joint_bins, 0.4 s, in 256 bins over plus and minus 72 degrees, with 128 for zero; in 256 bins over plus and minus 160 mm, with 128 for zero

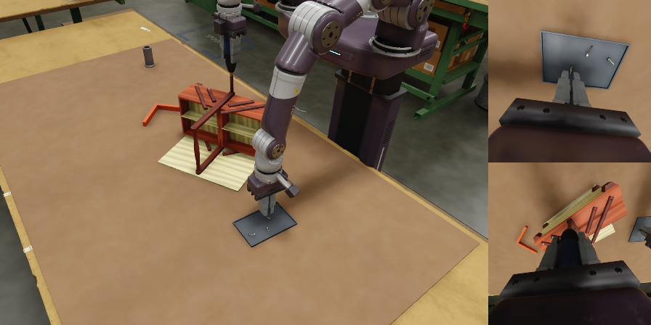R joints -2 10 23 129 1 18 -1, 325 -178 303, 0 0 -100, -4 100 0, 34. L joints -1 66 33 65 0 16 -96, 467 182 31, -1 0 -100, 99 -13 -1, 8. Torso joints 838. Base. Camera 944 728 802, -45 -62 -64, -80 59 0

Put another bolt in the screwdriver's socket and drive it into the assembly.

128 128 128 128 128 128 128 0 128 133 127 124 128 128 128 25 128 128 128 128
